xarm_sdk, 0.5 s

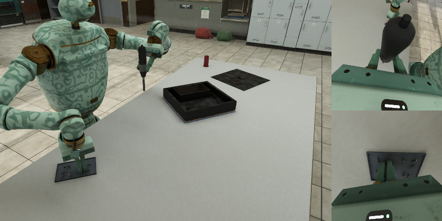R 485 -398 777, 0 0 -100, -49 -87 0, 4. L 499 18 1051, 2 -74 -67, -100 0 -2, 35. Base. Camera 1088 -805 1407, -43 75 -50, 87 50 0
right.set_servo_cartesian([485.0, -397.9, 776.6, -180.0, -0.2, -29.4])
right.set_gripper_position(33)
left.set_servo_cartesian([499.2, 18.4, 1051.1, -177.9, -47.9, -91.3])
left.set_gripper_position(274)
base.move(0.0, 0.0, 0.0)

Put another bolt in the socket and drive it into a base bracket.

right.set_servo_cartesian([484.8, -397.8, 773.6, -179.9, -0.3, -29.4])
right.set_gripper_position(55)
left.set_servo_cartesian([498.8, 18.1, 1051.6, -177.9, -48.0, -91.3])
left.set_gripper_position(199)
base.move(-0.1, -0.2, 0.0)
